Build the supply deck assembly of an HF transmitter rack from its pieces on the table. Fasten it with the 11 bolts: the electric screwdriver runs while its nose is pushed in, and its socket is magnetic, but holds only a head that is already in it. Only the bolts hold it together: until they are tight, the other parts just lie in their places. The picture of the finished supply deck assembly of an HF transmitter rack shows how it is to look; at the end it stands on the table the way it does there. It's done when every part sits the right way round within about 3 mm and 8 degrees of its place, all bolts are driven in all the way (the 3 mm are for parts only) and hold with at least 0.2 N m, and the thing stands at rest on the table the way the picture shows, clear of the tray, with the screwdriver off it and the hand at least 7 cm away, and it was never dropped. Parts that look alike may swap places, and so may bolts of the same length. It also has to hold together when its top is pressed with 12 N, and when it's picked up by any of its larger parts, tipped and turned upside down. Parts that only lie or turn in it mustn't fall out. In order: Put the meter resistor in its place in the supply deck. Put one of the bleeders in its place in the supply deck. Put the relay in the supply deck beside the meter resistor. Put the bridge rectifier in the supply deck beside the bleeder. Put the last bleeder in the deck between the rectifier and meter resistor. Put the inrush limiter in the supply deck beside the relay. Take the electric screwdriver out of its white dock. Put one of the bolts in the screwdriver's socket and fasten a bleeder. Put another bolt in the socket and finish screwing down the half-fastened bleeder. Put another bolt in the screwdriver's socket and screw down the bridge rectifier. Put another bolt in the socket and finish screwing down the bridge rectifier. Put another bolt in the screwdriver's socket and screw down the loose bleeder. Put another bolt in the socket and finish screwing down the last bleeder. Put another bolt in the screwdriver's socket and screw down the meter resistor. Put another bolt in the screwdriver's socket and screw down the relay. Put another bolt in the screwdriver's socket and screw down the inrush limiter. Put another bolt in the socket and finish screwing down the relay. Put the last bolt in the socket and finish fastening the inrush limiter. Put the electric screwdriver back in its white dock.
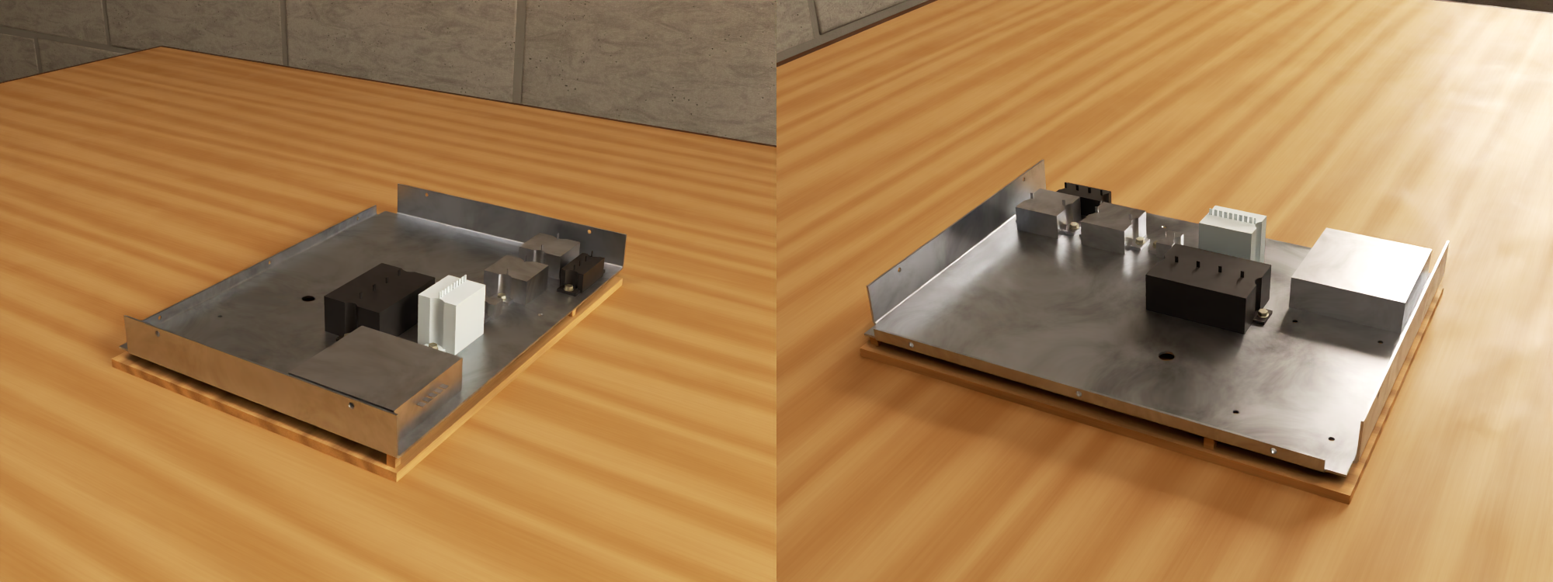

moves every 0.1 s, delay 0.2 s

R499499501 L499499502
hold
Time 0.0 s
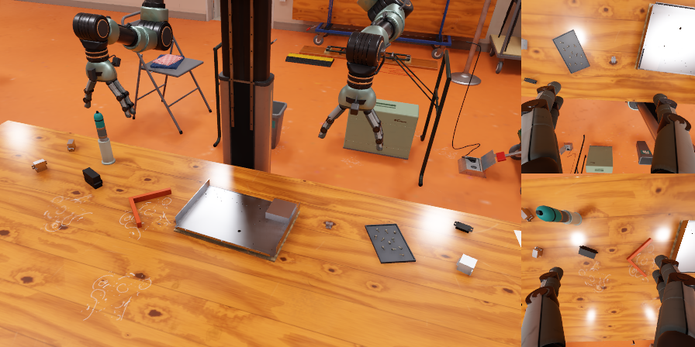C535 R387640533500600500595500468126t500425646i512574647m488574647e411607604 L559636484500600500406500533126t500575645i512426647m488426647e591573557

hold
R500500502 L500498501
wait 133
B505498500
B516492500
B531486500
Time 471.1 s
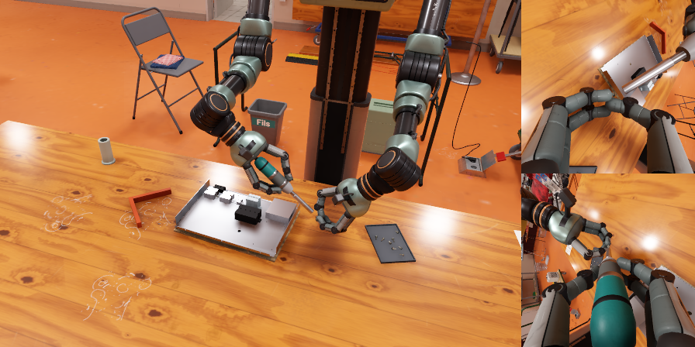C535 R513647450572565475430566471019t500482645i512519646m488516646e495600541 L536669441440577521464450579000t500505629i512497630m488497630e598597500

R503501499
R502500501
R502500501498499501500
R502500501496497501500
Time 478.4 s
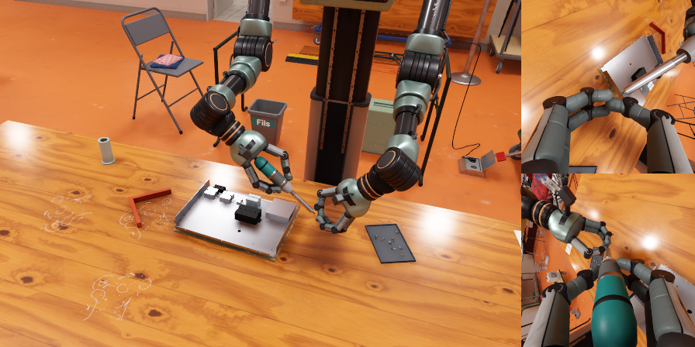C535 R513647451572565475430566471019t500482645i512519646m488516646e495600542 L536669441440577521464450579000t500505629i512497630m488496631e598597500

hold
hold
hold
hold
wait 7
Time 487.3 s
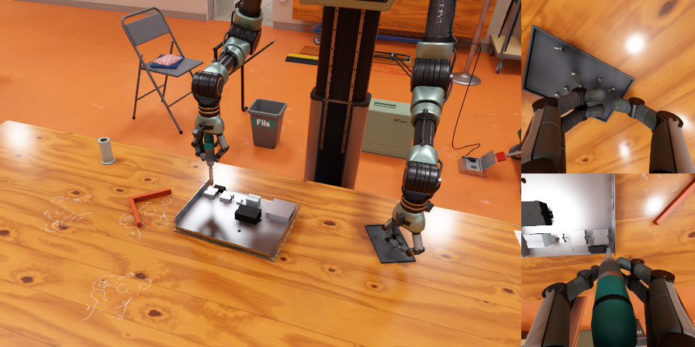C535 R463674520498600501407498537019t500482645i512519646m488516646e487605595 L595702451501600501549500413007t500513629i512488630m488489630e615606518

R503502501
hold
R502500501
hold
hold
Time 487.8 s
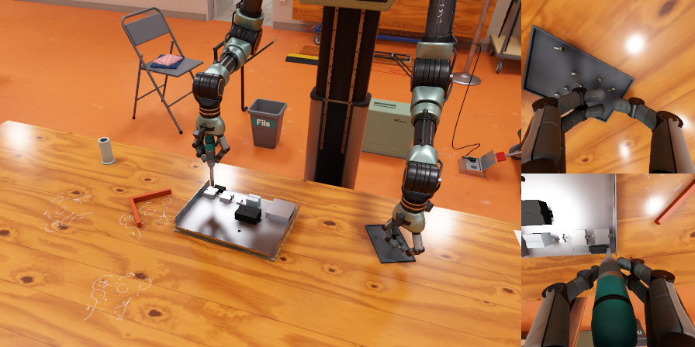C535 R464675520498600501407498537019t500482645i512519646m488516646e488605595 L595702451501600501549500413007t500513629i512488630m488489630e615606518

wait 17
R501498500
hold
R501499500
R501500500
R501500501
R500500501
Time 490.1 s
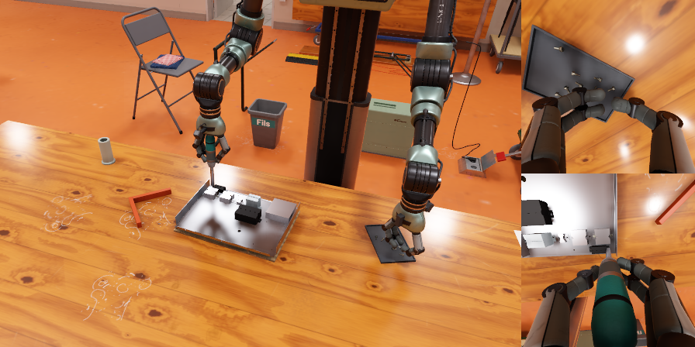C535 R464675520498600501407498537019t500482645i512519646m488516646e489605594 L595702451501600501549500413007t500513629i512488630m488489630e615606518

R500501501
R500501501
R501500501
R501500501
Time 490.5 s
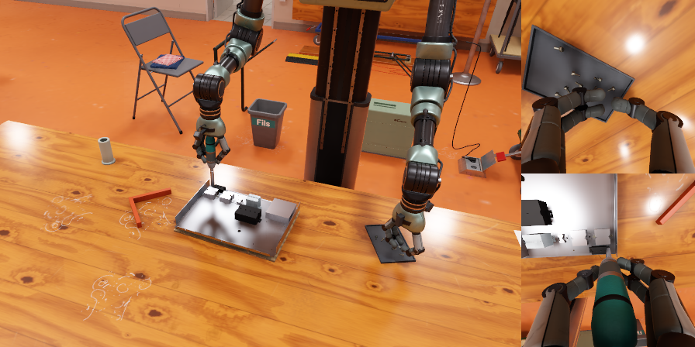C535 R464676520498600501407498537019t500482645i512519646m488516646e489605594 L595702451501600501549500413007t500513629i512488630m488489630e615606518

R501500501
R501500501
hold
hold
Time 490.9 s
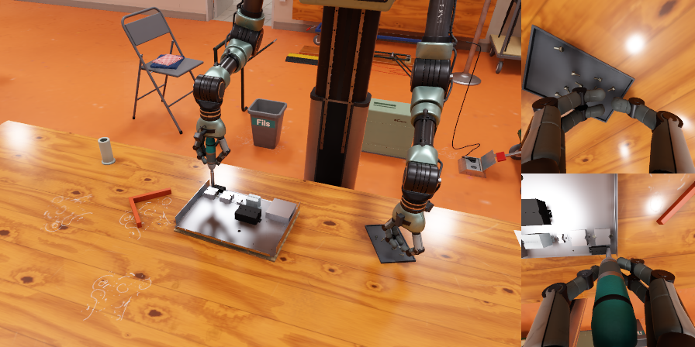C535 R464677520498600501407498537019t500482645i512519646m488516646e489605594 L595702451501600501549500413007t500513629i512488630m488489630e615606518

hold
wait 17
R500501501
R500504501
R500505501
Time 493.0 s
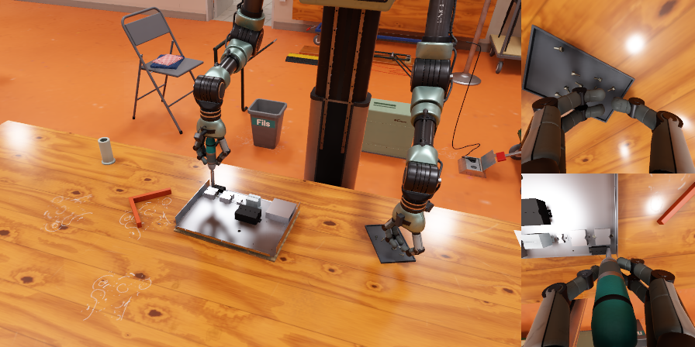C535 R464677520498600501407498537019t500482645i512519646m488516646e489605594 L595702451501600500549500413007t500513629i512488630m488489630e615606518

R500505501
hold
hold
R500504501
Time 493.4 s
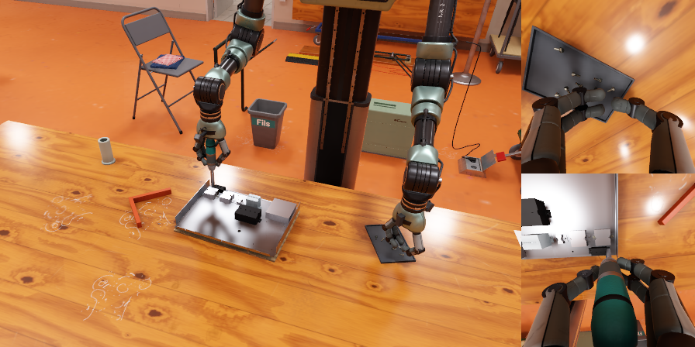C535 R464678520498600501407498537019t500482645i512519646m488516646e489606593 L595702451500600500549500413007t500513629i512488630m488489630e615606518

hold
R501504502
hold
R501504503
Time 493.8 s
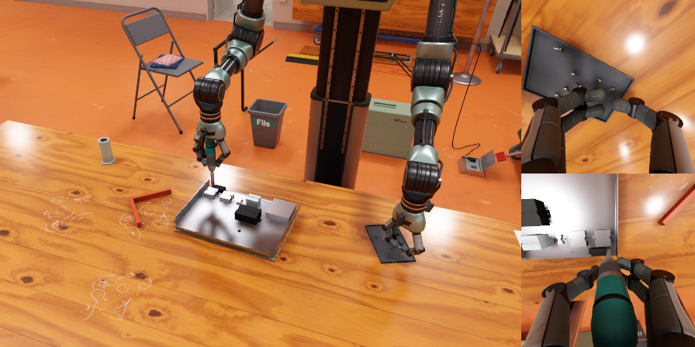C535 R464678519498600501407498537019t500482645i512519646m488516646e489606593 L595702451500600500549500413007t500513629i512488630m488489630e615606518

R500504503
R499504502
hold
R500505501
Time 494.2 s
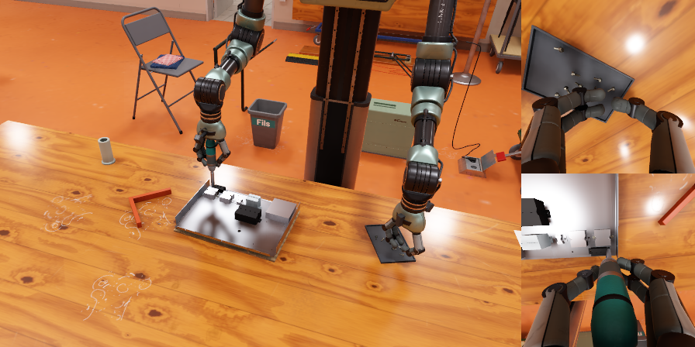C535 R464678520498600501407498537019t500482645i512519646m488516646e489606593 L595702451500600500549500413007t500513629i512488630m488489630e615606518

hold
R501504502
hold
R501504503
